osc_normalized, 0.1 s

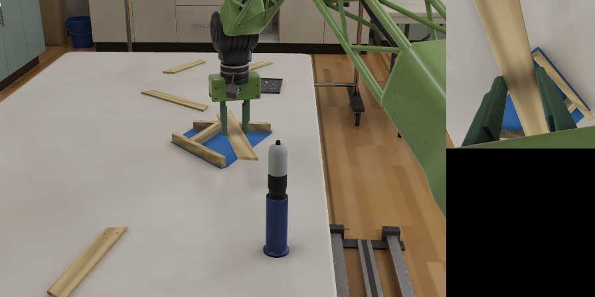R 1045 -263 844, 0 0 -100, 38 92 0, 38. Base. Camera -75 478 1381, 78 -49 -39, -54 -84 -2

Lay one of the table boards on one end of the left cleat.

[0.053, -0.049, -0.004, 0.001, 0.000, -0.113, 0.38, 0.000, 0.000, 0.000]
